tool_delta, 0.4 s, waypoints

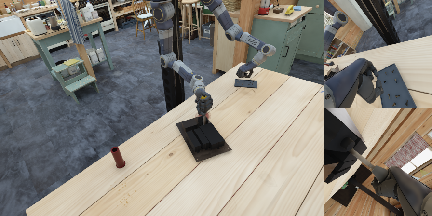R 108 633 731, -55 3 -83, 83 6 -55, 0, tips 36 65 102, 20 36 71, 5 34 71, -9 30 66, -21 29 65. L 485 751 1185, 0 100 0, 98 0 -20, 3, tips 18 -34 106, 18 -60 108, 6 -44 74, -10 -40 66, -21 -39 59. Base. Camera 1562, -7 62 78, 99 12 0

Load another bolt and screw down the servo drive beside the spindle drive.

R457494496500500500500t498506497i502506480m500509488r498513491l499510481 L501499500500500500501t500500501i500500501m500500500r500500500l500500501 B500500500
